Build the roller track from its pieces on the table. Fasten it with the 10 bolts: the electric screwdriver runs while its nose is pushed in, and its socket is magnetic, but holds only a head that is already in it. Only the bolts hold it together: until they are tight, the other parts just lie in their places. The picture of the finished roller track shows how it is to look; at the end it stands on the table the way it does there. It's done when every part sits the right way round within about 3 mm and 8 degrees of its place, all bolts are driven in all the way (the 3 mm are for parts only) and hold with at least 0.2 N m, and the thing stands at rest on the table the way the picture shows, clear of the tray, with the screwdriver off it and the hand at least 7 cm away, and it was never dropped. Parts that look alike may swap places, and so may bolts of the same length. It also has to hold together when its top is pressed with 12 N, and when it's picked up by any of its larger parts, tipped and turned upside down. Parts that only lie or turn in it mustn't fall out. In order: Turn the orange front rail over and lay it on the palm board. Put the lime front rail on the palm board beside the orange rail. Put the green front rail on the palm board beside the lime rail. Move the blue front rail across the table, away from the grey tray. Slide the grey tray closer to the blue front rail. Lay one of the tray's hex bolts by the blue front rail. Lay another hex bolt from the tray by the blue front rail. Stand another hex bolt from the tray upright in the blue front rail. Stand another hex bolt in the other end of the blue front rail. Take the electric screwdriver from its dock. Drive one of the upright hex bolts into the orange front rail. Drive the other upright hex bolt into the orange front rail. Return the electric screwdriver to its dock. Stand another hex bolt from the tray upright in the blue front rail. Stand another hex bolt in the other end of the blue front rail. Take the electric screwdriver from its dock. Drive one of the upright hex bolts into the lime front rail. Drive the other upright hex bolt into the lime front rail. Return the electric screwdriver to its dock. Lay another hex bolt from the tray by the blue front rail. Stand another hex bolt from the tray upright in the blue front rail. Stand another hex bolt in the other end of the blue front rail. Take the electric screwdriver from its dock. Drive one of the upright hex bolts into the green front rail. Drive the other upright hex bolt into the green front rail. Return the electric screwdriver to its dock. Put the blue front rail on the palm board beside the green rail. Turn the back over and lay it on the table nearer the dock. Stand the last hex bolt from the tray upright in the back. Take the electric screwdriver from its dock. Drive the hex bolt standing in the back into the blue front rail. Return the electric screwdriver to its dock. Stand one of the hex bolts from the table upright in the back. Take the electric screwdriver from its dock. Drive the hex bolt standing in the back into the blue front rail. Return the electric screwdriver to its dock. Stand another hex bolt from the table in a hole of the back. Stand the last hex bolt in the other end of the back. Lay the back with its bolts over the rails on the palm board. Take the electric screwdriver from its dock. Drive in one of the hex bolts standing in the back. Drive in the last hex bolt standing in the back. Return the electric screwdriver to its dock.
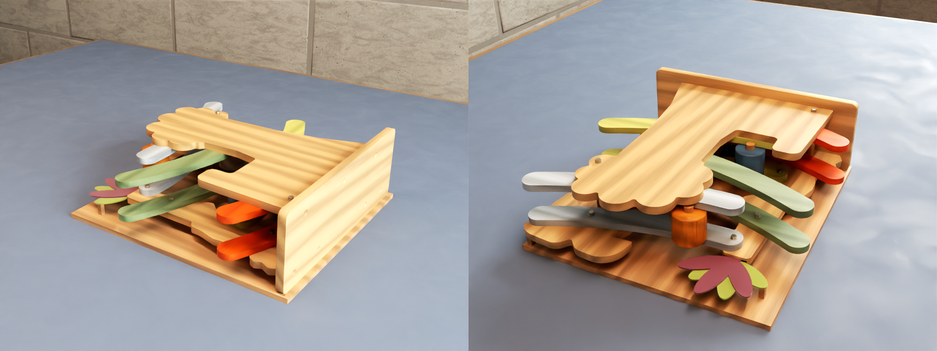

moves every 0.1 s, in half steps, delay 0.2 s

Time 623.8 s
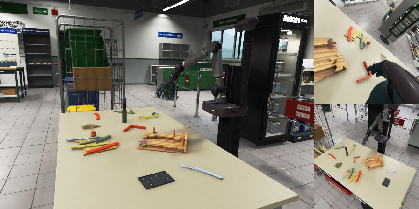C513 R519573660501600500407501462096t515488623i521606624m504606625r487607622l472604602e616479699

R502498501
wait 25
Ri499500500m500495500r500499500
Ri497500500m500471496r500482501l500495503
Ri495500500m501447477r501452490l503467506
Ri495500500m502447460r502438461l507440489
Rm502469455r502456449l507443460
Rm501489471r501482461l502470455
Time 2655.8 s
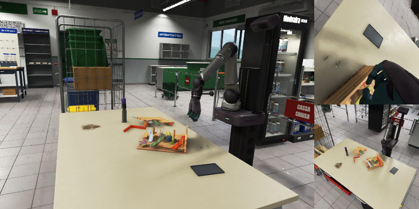C513 R559598584474591533510537408001t518535605i519558606m506545563r490541557l478542551e622485632

R524524482505456484500
R522524485504456486500
R520524487503456485500t500499500m500500502r500500502l500500502
R520526487503456485500m500500502r500500502
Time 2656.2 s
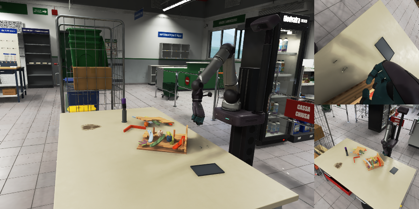C513 R564603579473592530541539417004t517533606i518561608m506543571r490540563l479540557e615488628

R518528488503456485500m500500502r500500502l500500502e463522473
R517528489503456485500m500500502
R515528491501456484500
R517530492501456484500
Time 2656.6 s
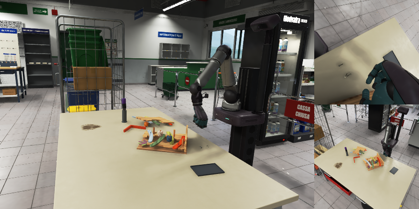C513 R567607577474593525562536430004t517533606i518561608m506543572r490540565l479539559e610491625

R514530493499456483500
R514532493498456484500
R511534495497456483500
R511536495497456483500
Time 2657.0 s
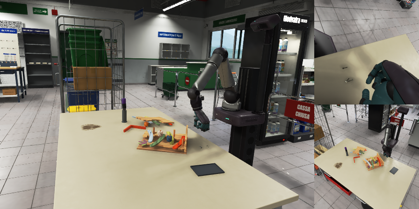C513 R570613575478596518583528452004t517533606i518561608m506543574r490540566l479539559e601497620

R511536498498456482500
R511536498496458481500
R510536499496458481500
R509540501496458481500e462546475
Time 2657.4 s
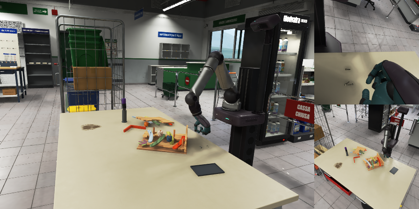C513 R572619573484598511595518475004t517533606i518561608m506543574r490540566l479539559e593503617

R508542503495458482500
R508546505493458481500
R506548509493460481500
R505550511494466484500
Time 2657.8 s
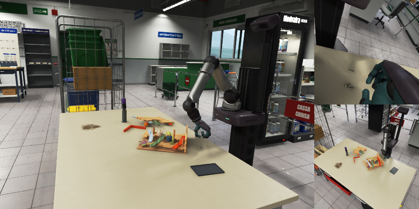C513 R573627573493600506600507500004t517533606i518561608m506543574r490540566l479539559e587511613

R503548509494472487500
R503544509497482491500
R503536509499488494500
R504526508499494497500
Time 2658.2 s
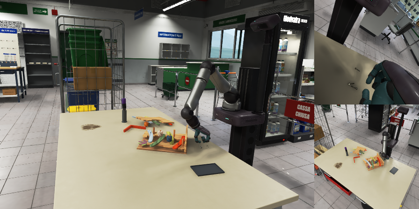C513 R574635574502600501598498520004t517533606i518561608m506543574r490540566l479539559e581519611

R504516505
hold
hold
hold
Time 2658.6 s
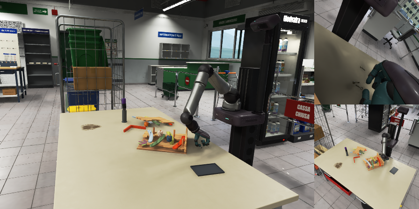C513 R575640575504600501597496523004t517533606i518561608m506543574r490540566l479539559e579522610

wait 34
R499502504500498500500t500501500i500499500
R499506509500496500500
R498514511t501502499i501497499l500500499
R500518512500496500500t501505498i501495498m500500497r500500497l500500497
R499518509t501506497i501494497
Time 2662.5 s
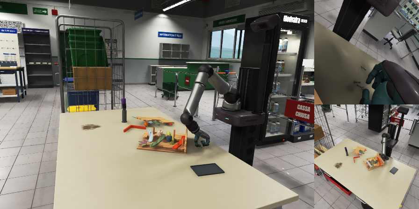C513 R575641575504600501597496525003t517534606i518561608m506543574r490540566l479539559e579523609

R499514504t500499501i500501501m500500501r500500501l500500501e498510492
Ri499503502m500500502r500500502l500500502
R501506503i499504502
Rm500501501r500500501
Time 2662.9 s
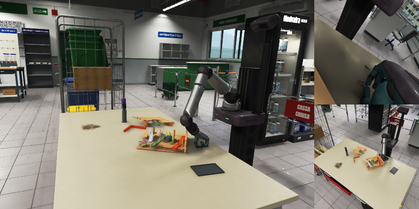C513 R575644576504600502596496526000t518537605i519557607m506543572r490540565l479539558e578525609

hold
Rt500500501i500499500
Rt500503499i500497499m500500499r500500499l500500499
Rt500505498i501495498m500500497r500500497l500500497
Ri501495498l501500497
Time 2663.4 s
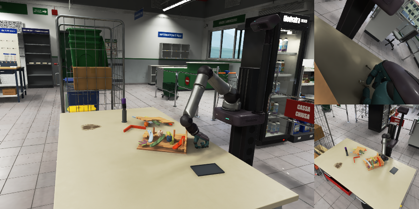C513 R574644576504600502596496526000t518536605i518558607m506544574r490540566l479540559e578524608

Rt501504499m500500497r500500497
Rt500502500m500500497r500500497l501501498
Rt500500501i500500501m500500497l500500498
Rt500501500i500498500m500500497r500500497l500500498
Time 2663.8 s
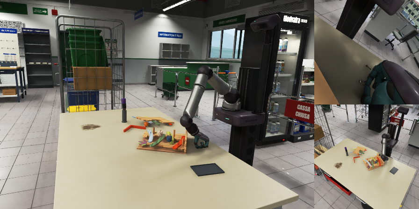C513 R575644576504600502596496526000t518540604i519555605m507544570r490540562l479540556e578525608

R502498501t500502500m500500497r500501497l500500498
R501496503i500497499m500500497l500501498
R501492503t500503499r500501498
R499488502t501504498i501496498m500501498r500501498l500501499
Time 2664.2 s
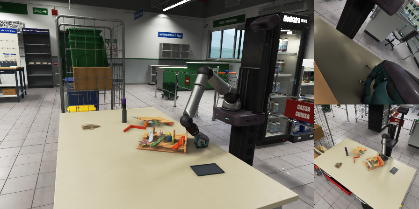C513 R575644576504600502596496526000t518541605i519554606m507544566r490541559l479540553e578525608

R499482502t500504498m500501498l500501499
R499480502l500501499
R499478502r500501499
R499480502i500495498m500500499
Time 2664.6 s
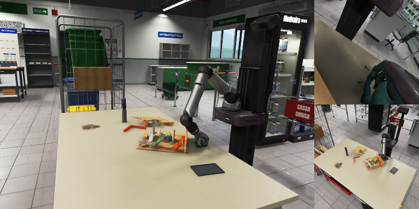C513 R574642576504600501596496526000t518541605i519554607m507545563r490542557l478542552e579523609

R499482502
R502488501
R502492501
hold
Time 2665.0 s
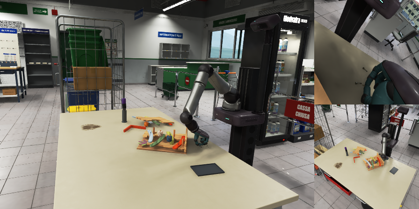C513 R574639576504600501596496526000t518541605i519554607m507545563r490542556l478542551e580521610

hold
hold
hold
hold
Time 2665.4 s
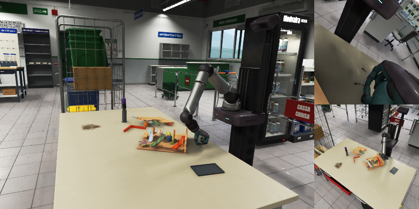C513 R574639576504600502596496526000t518541605i519554607m507545563r490542556l478542551e580521610

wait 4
Ri501496497
hold
hold
R499492504499502502500t501503499i501497498
R500486507499504504500t500502499
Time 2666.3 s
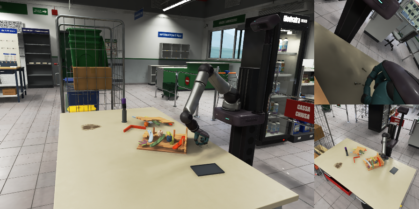C513 R574639576504600502596496526000t518541605i519554607m507545563r490542556l478542551e580521610

R497476515501510510500
R496468521501514517500
R492458526502520526500i500498499m500500501
R492452531502524533500
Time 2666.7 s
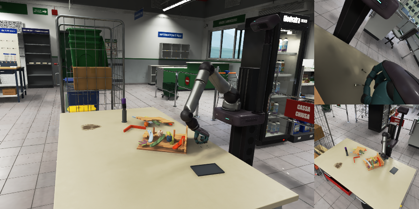C513 R573635578499600502598501521000t518541605i520554607m507545563r490542556l478542551e582516612

R490450534503526535500t500501500r500500501
R485452538502526537500m500500501l500499501
R481456540502526537500t500502500i500497499e566438524
R478458541500526536500t500502499m500500501
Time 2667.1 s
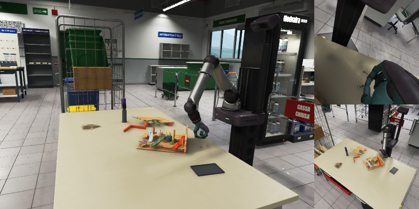C513 R571627583479598505598520507000t518541605i519554607m507545564r490542557l478542552e592504617

R479460539501524534500
R480464542500524533500
R481468540499522531500
R481472543499520531500m500500501
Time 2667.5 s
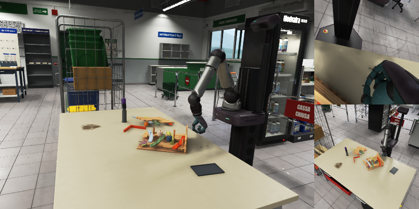C513 R566620590461591510591540493000t518541605i519553607m507545564r490542557l478541552e602495622

R483474541497520529500
R485476541497518529500
R484476539497518527500
R481476543496516524500
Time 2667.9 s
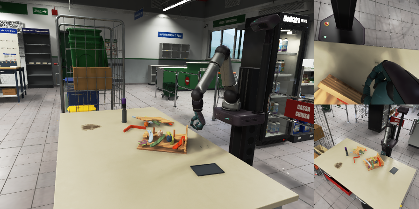C513 R562616597447583515581555482000t518541605i519553607m507545565r490542557l478541552e610490626

R481478543496516524500
R484480539496516524500
R486480536495514523500
R486482536496512521500
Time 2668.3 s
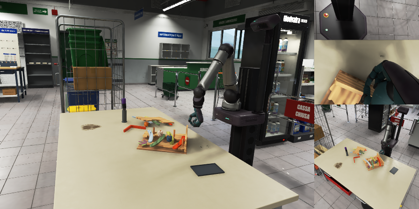C513 R559612604437575519570566473000t518541605i519553607m507545565r490542557l478541552e617487630

R486484539494512520500i501497498
R489486538494512520500
R489488538494512520500
R487488537493510517500
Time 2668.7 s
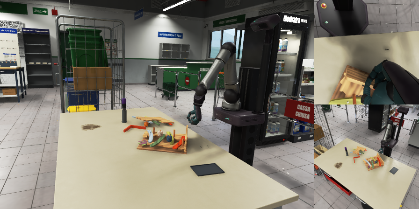C513 R556609611430567522559573466000t518541605i519553607m507545565r490542557l478541552e622485633

R487490534493508517500
R487490534493508517500
R486492532495508516500
R485492533495508516500
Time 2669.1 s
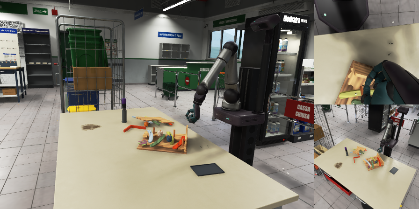C513 R554607616425561524550577461000t518541605i519553607m507545565r490542557l478541552e624484635

R485492533493506514500
R487492534493506514500
R487494534492506516500
R490494534490506515500
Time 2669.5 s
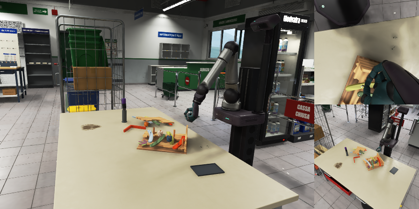C513 R551605622420554525540580455000t518541605i519553607m507545565r490542557l478541552e627483638

R489496536490506515500
R489496538491506513500
R486498539491504513500
R486498539492504512500
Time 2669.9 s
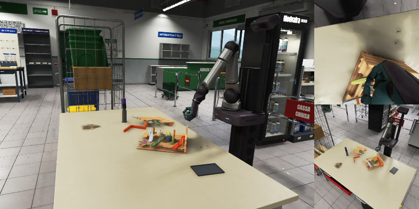C513 R549605628416549525531580450000t518541605i519553607m507545565r490542557l478541552e628482639

R487500537491502511500
R490502537492502509500
R492500533492502509500
R493498529492502509500e494500532
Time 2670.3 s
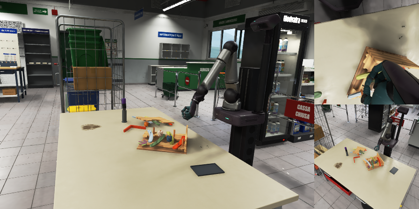C513 R546605634414544525525580445000t518541605i519553607m507545565r490542557l478541552e626482644

R493498529493502507500
R493498529493502507500t501502499
R492500531494500506500
R495502530492500504500
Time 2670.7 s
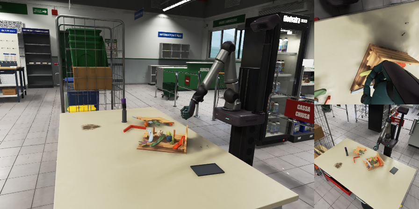C513 R545604639412541524521578441000t518541605i519553607m507545565r490542557l478541552e624482648

R495504530492500504500
R494502527492500504500
R495502526492500504500
R493502524492500504500
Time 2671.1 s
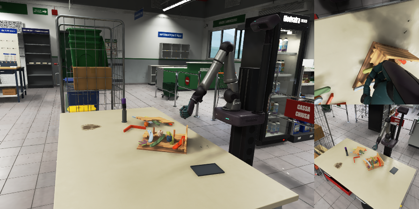C513 R544605644411540522518576438000t518541605i519553607m507545565r490542557l478541552e622483652

R493502524492500504500
R492502526492500504500
R492502526492498504500
R494504527492498504500
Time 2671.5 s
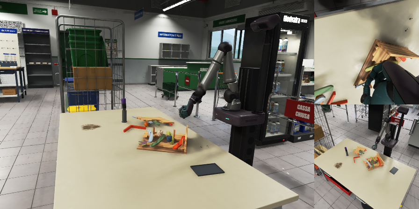C513 R542605648410538521516574435000t518541605i519553607m507545565r490542557l478541552e620483655

R492506526493498503500
R493508529492500502500
R493508529492500502500
R495506530492500502500
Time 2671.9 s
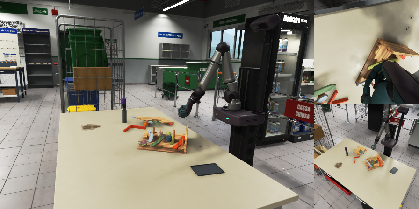C513 R541606652409537518516571432000t518541605i520553607m507545565r490542557l478541552e617484658

R494504527492498502500
R494504527492498502500
R494506527492498502500
R496510528491498499500e484510532
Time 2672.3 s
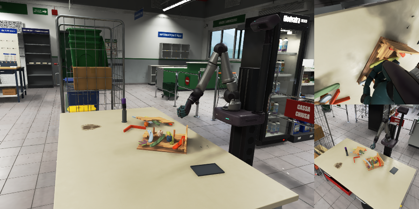C513 R540607657409537515515568428000t518541605i520553607m507545565r490542557l478541552e615486662

R496510528491498499500
R496508528491498499500
R497508527491498499500
R497506527491498499500
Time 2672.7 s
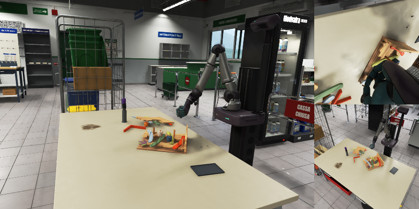C513 R539609662408538512517564425000t518541605i520553607m507545565r490542557l478541552e612487667

R496508528491498499500
R496508528491496499500
R496510528491496496500
R497512529491498496500
